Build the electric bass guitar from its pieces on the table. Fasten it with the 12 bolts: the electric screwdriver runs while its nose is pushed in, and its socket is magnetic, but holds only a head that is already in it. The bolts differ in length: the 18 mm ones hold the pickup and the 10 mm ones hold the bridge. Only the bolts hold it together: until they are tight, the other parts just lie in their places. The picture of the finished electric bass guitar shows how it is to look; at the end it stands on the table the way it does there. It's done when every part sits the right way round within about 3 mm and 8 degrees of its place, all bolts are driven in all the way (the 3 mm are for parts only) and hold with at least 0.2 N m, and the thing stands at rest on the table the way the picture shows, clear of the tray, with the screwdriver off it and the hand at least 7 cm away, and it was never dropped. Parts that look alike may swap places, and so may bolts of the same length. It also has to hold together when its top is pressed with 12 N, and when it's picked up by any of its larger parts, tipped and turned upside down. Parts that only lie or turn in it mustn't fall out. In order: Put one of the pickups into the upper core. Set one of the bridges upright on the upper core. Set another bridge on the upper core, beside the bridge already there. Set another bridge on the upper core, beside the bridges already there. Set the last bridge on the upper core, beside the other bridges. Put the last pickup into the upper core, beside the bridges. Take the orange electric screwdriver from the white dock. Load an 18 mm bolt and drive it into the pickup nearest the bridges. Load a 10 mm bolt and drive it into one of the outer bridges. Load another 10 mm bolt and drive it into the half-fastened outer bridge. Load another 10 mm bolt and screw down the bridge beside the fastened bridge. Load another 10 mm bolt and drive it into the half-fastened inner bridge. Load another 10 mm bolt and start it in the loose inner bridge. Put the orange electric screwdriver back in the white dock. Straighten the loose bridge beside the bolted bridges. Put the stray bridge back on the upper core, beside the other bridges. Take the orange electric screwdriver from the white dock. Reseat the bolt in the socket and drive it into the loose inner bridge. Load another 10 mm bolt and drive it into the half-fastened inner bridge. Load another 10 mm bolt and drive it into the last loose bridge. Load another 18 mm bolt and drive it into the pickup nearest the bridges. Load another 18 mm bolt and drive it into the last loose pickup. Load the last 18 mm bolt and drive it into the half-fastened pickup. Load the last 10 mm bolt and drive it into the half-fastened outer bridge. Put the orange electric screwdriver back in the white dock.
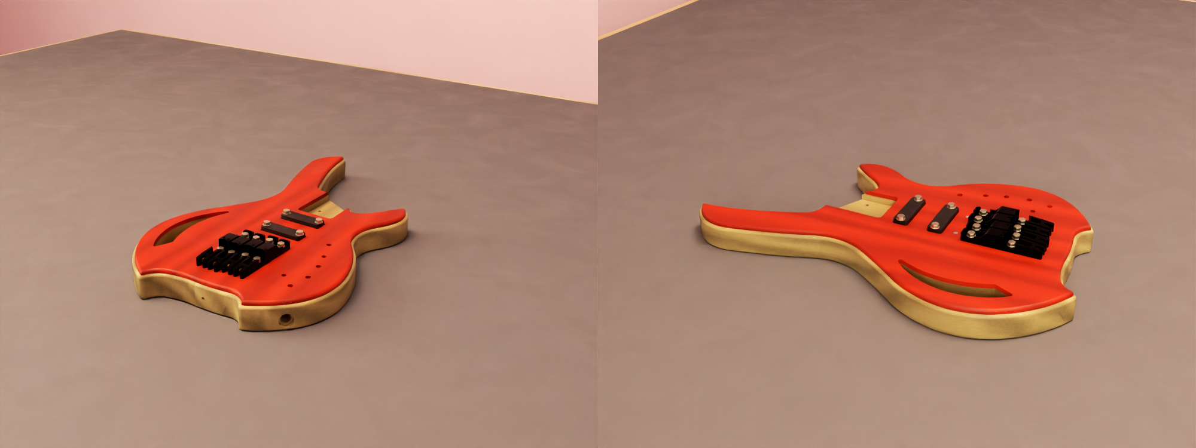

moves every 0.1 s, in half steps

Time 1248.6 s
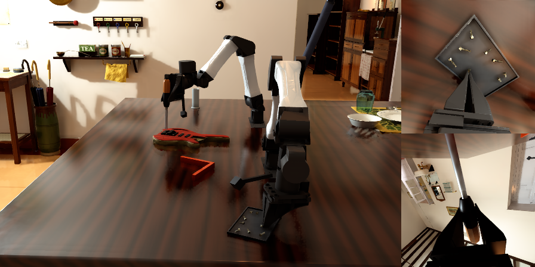C517 R466590642455503411589504455029 L544628465495600498481501598001

hold
hold
hold
L497504501
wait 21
L499504502
L498498506
L499492512
L496478512
L494464513500502500500
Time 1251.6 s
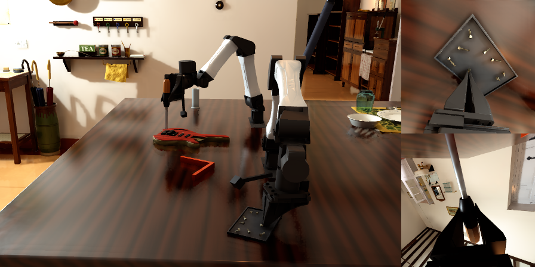C517 R466590642455503411589504455029 L544627465495600498481500598002

L491456523499524494500
L488456538498552489500
L480468557495582482500
L473480571493606478500
L468490585493620475500
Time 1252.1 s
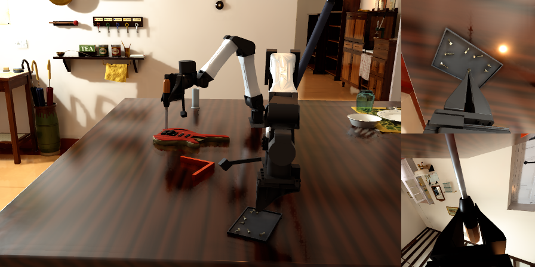C517 R466590642455503411589504455029 L539621472500600496515504599002

L468494592493626475500
L468494592493626475500
L466494591492626477500
L467494589490626476500
L467494589490624476500
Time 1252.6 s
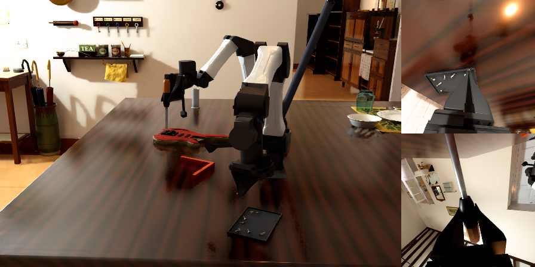C517 R466590642455503411589504455029 L530620492508599490577500563002

L470494586491624474500
L469494583491622474500
L472494583489620473500
L474492584489620473500
L476492583489620473500
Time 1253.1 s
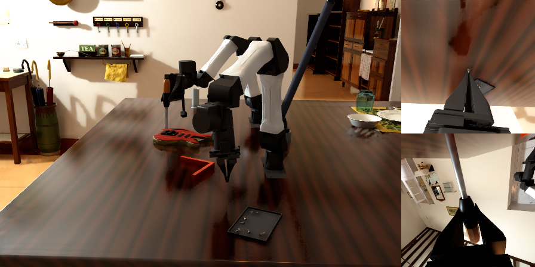C517 R466590642455503411589504455029 L523619508510598480599490503002

L476490583489618470500
L476490583487618469500
L475488582486616468500
L475488582486616468500
L475486582484614467500
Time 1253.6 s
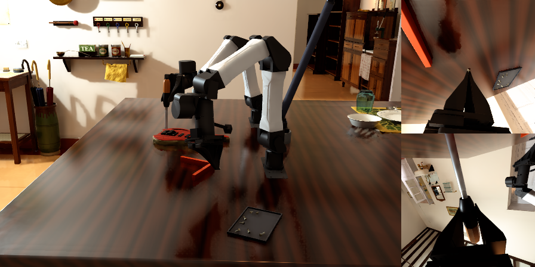C517 R466590642455503411589504455029 L516618529506594467569472433002

L475486582482614466500
L475484582481614465500
L476486581479614464500
L475486582477614460500
L472484583474614460500
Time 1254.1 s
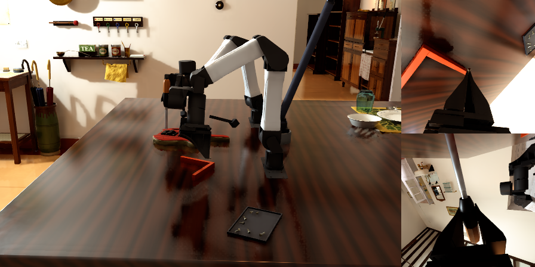C517 R466590642455503411589504455029 L509616548495590457503457410002

L466484584470612462500
L465482585469612464500
R498480499 L464480587467614467500
R499476497 L463478591464614468500
R502470494498498506500 L461478595461614468500
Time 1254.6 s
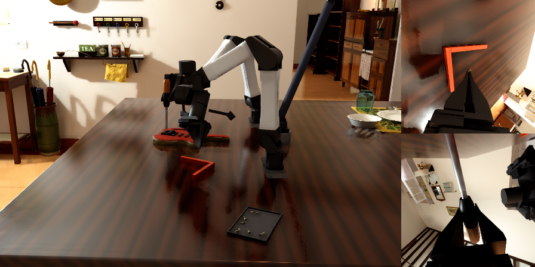C517 R467589642455503411589504455029 L503615568479585451438450439002

R517466483502486501500 L456476599458612469500
R534466468506470492500 L453476603454612471500
R550462449509454484500 L455476607453612473500
R565462438509440480500 L458476610449614475500
R574456432507434476500 L459476615448614476500
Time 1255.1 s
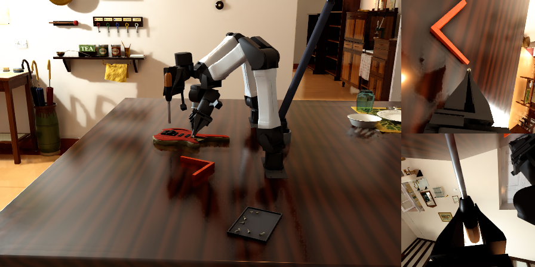C517 R471581635472507404596501472029 L497612589459578453410456505002

R578454433507430473500 L459476622444614478500
R580448434505430475500 L460476628442614482500
R578442437503432478500 L462476632440612485500
R569448446501440481500 L468478634438610488500
R560458456499450487500 L474480633437608493500
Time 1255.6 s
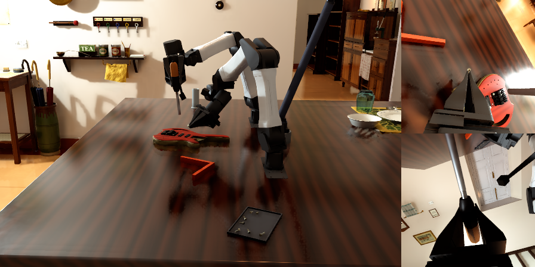C517 R480569622509509401599492508029 L493610612439571464433478571002

R540478470498464492500 L478484619442596496500
R523496482498478499500 L481492601450582499500
R507510493 L479500568463556501500
R499516502 L478508536477534501500
R497512505497494505500 L478510514
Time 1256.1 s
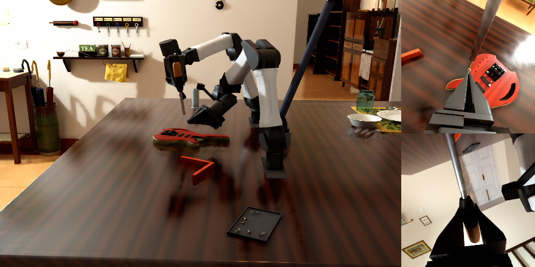C517 R483570619519509402598489518029 L491610625428565474466500594002

R501508506 L481508504
R504504505
hold
R503494502
L496500502
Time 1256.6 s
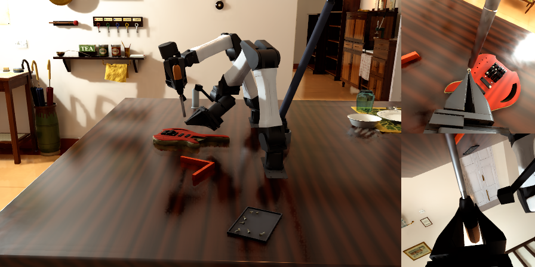C517 R483572620520509402597487519029 L489611625428564475468501595002

hold
hold
hold
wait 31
L496498502499500502490
R500490500
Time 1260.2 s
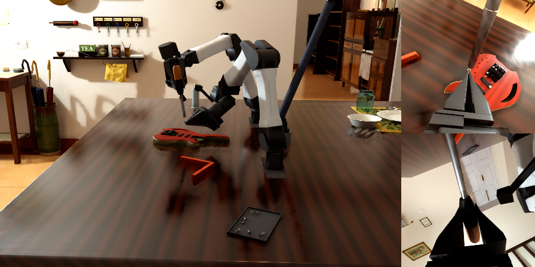C517 R483572620521509403597488519029 L489611625428564475468501595001

R498492499
R498496499 L497498501
R498500499
R498504499
R500504500
